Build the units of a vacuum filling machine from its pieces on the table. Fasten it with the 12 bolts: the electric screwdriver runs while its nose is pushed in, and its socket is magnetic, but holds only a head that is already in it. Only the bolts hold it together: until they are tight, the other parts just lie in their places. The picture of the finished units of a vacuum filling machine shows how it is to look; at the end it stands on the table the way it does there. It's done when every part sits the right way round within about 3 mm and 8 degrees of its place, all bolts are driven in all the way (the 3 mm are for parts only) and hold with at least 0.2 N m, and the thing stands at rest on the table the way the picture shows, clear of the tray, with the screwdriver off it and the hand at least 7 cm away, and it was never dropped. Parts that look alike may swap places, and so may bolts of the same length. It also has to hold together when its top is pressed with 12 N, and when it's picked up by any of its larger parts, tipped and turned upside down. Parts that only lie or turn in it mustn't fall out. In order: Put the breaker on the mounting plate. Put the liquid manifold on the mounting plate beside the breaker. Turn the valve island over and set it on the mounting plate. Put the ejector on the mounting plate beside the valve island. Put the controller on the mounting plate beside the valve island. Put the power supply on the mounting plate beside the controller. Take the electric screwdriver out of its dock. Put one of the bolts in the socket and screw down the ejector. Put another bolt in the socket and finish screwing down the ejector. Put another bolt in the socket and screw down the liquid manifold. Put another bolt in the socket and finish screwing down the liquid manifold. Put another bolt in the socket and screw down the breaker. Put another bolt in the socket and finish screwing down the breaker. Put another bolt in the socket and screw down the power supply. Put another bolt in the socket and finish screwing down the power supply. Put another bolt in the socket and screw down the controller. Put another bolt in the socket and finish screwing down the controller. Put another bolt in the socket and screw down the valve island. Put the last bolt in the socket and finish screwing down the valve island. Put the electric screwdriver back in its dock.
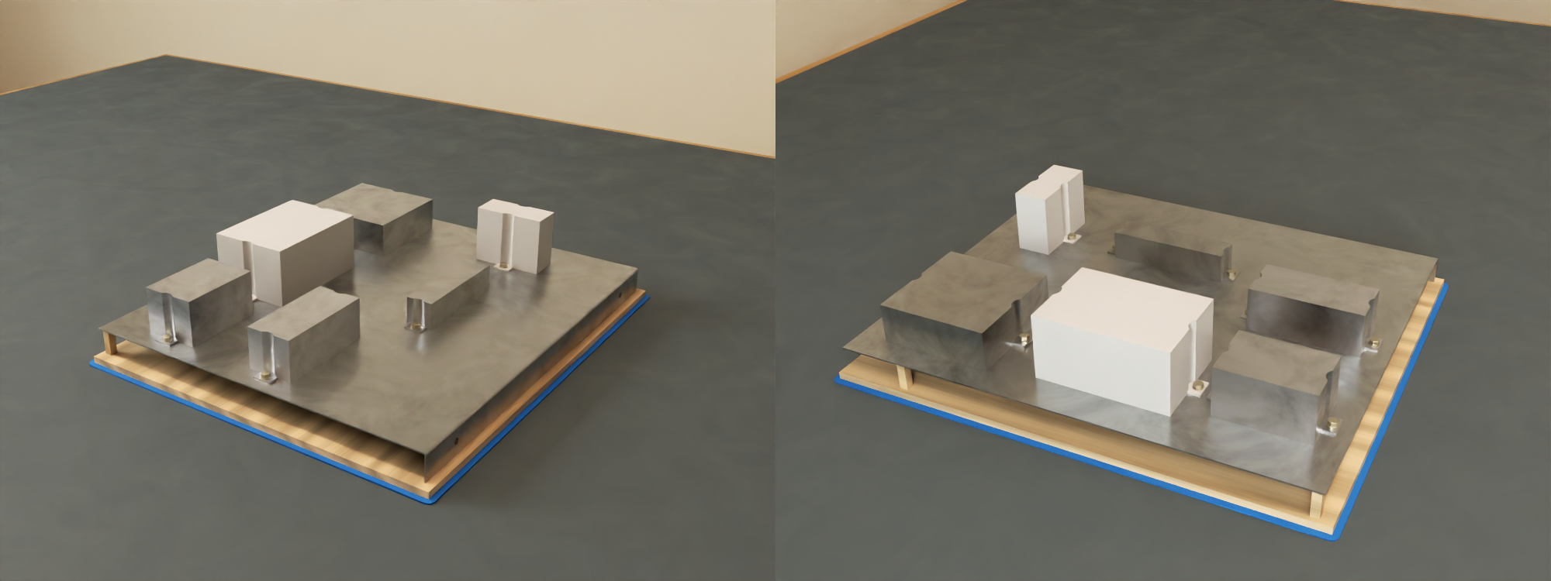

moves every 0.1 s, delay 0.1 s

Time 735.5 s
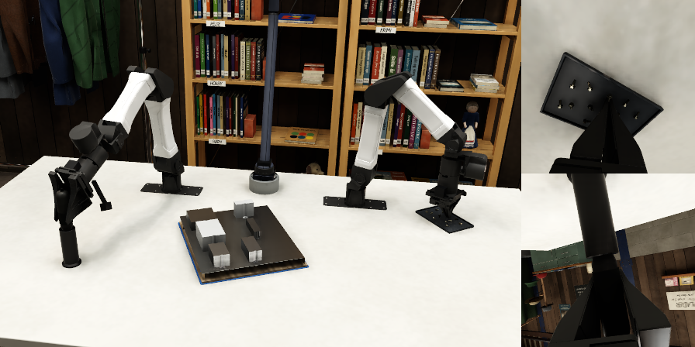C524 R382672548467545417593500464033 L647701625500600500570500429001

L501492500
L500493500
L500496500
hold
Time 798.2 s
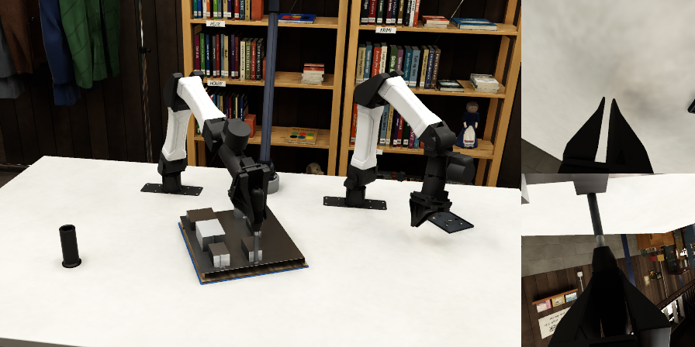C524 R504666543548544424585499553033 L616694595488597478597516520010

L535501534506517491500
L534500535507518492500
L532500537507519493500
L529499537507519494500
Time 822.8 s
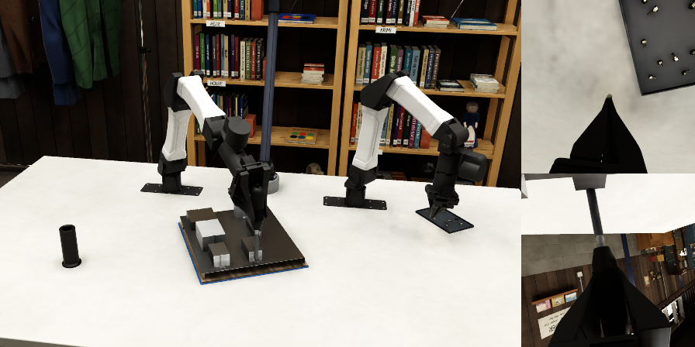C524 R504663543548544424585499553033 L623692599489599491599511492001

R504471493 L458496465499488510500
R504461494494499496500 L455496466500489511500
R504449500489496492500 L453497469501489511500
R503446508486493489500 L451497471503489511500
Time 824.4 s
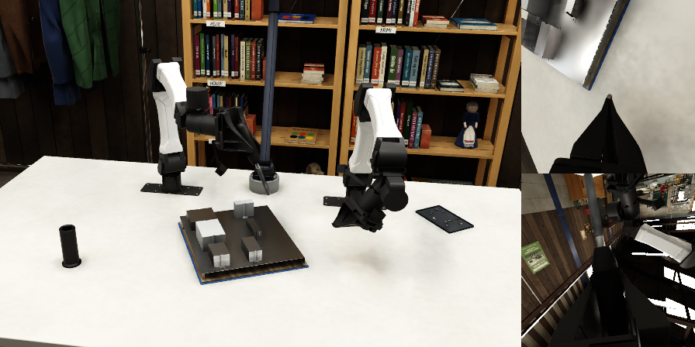C524 R501634581588494453547506588033 L547682569444583503572547550001

R503500508 L446487506516493507500
R502496501 L446486509517494506500
L448487511517495505500
L453488512517495504500
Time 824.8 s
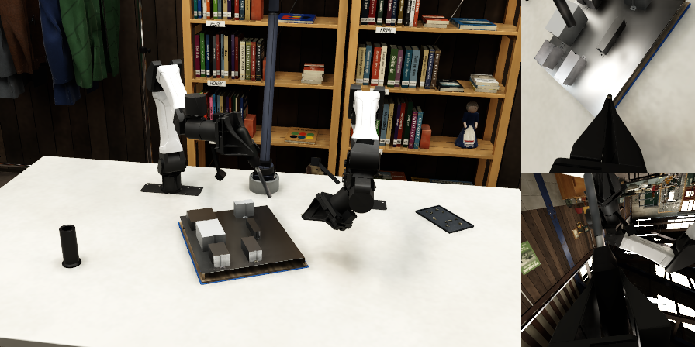C524 R501638583589493456545507589033 L528677572436576515564541565001

L460490511515496503500
L469492509511497501500
L480495506507498501500
L488496504
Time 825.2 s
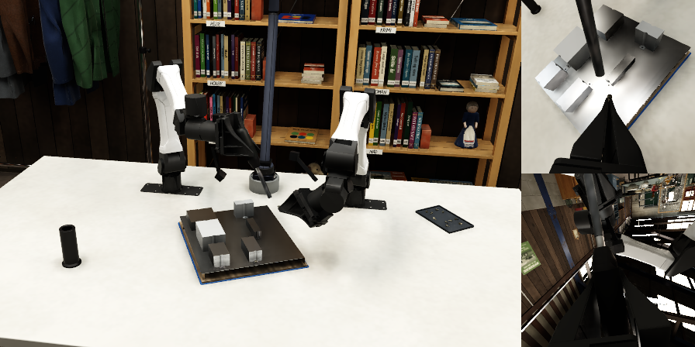C524 R501638583589493456545507589033 L515674575434571523560533573001

L493497502
L496496501501500500500
L497496501
L498496501
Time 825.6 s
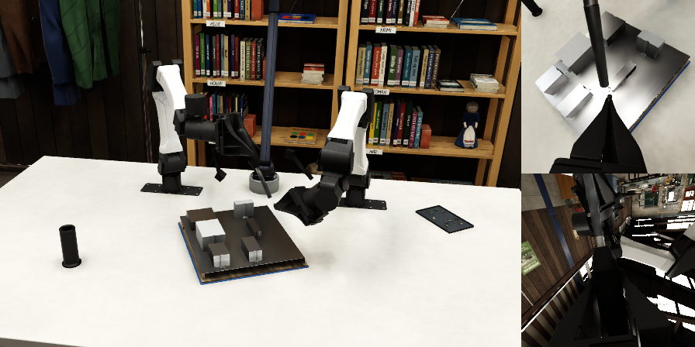C524 R501638583589493456545507589033 L513672576433571524560532574001

hold
hold
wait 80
L499498501
hold
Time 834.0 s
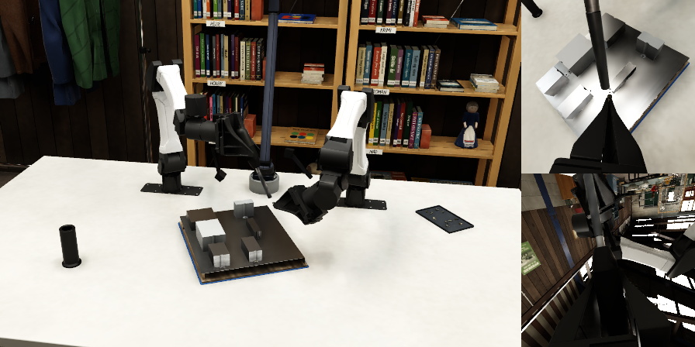C524 R501638583589493456545507589033 L513672576433571524560532574001

L499497501502499501500
L498495502503499501500
L497494502503499501500
L497495501503499501500
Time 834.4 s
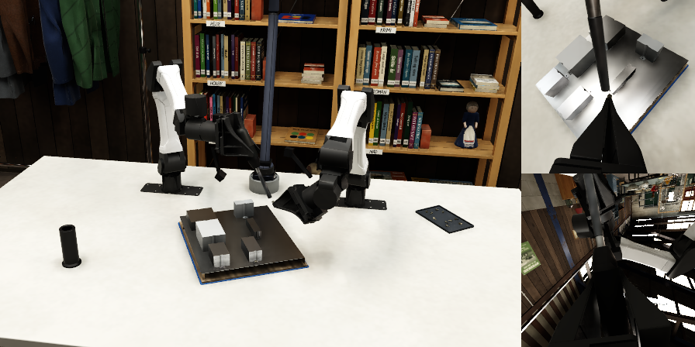C524 R501638583589493456545507589033 L513671576433570525559530575001

L497496501
L498497501
L498497501
R501488499 L498497501
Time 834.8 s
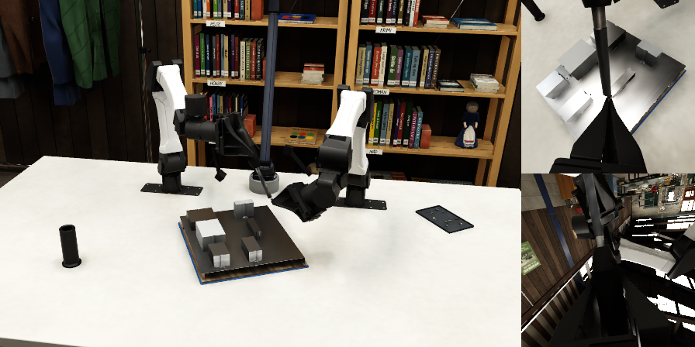C524 R501638583589493456545507589033 L512669577432569526558529576001

R501489499495500498500 L498497501501500501500
R501490499 L498497501
R501492499496500498500 L497496501501500502500
R500493499 L497496500
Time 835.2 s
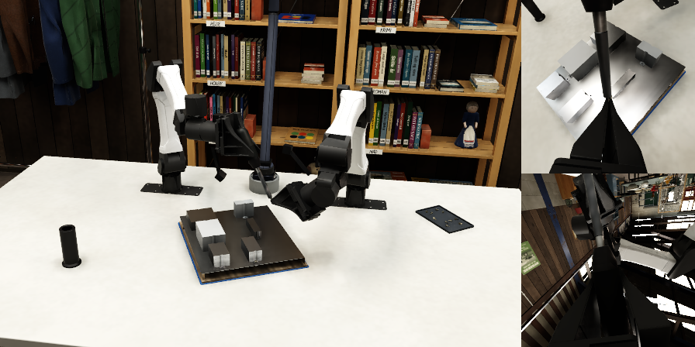C524 R501638583589493456545507589033 L511669577432569526558530576001

R500493499497500499500 L497495500502500502500
R501493499 L496495500
R501494499 L496495501
R501495499 L496495500502500503500
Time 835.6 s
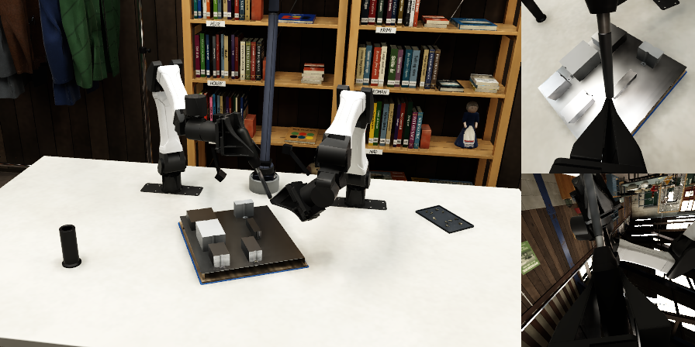C524 R501638583589493456545507589033 L511669576432569526559530575001

R501496499498500499500 L496494500504499502500
L496494501509496500500
R501495500498500499500 L497493502513492498500
R501496500 L497492503515491497500
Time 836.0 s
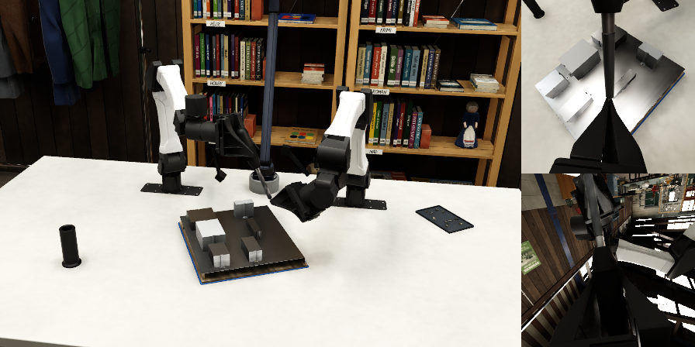C524 R501638583589493455545507589033 L511669576434569528556522580001

R501497500499500500500 L498492503514491497500
L498492504513492498500
R500498500500501499500 L498491504511493500500
R500499500502504498500 L497491503506493503500
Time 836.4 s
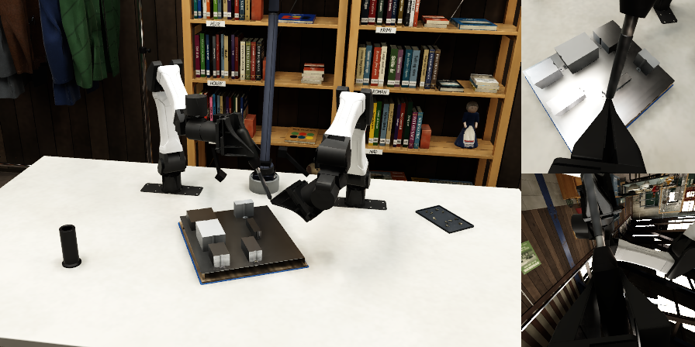C524 R502638583589493455545507589033 L512669576435570531549506587000

R500499500504508496500 L496491502502493506500
R500499499506511496500 L496491502499493507500
R499499499506511496500 L496491503499493507500
R499500499506511496500 L496491502499494507500
